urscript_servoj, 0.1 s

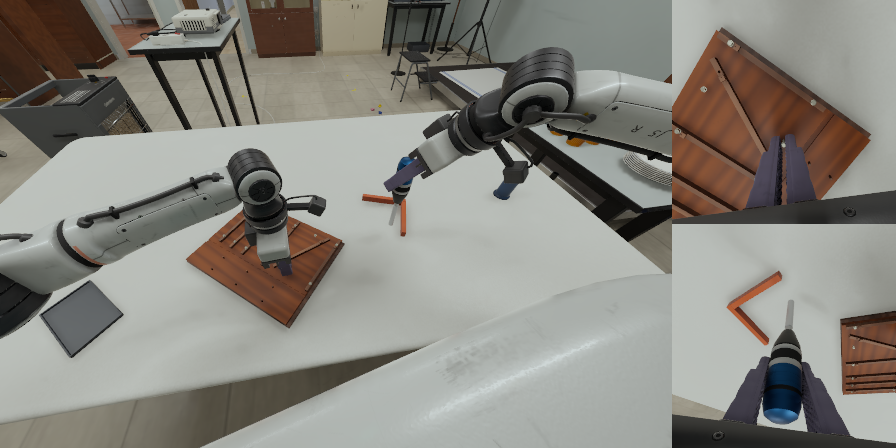R joints 101 81 -92 130 -100 67 -147, 460 -285 182, 51 18 -84, -33 95 0, 37. L joints 75 12 -83 94 76 -95 164, 418 -5 39, 0 0 -100, -99 11 0, 6. Torso joints 291. Base. Head -20 50. Camera 143 -26 495, 60 -22 -77, -34 -94 0
servoj([1.7641, 1.4121, -1.6122, 2.2689, -1.7535, 1.1742, -2.5627]) # right
rq_move(180) # right
servoj([1.3133, 0.2104, -1.4524, 1.6383, 1.3187, -1.6498, 2.8668]) # left
rq_move(243) # left
set_torso([0.291])
set_base([0.000, 0.000, 0.0000])
set_head([-0.3480, 0.8743])

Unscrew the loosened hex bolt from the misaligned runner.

servoj([1.7656, 1.4128, -1.6106, 2.2701, -1.7517, 1.1763, -2.5626]) # right
rq_move(200) # right
servoj([1.3124, 0.2107, -1.4526, 1.6389, 1.3168, -1.6492, 2.8671]) # left
rq_move(255) # left
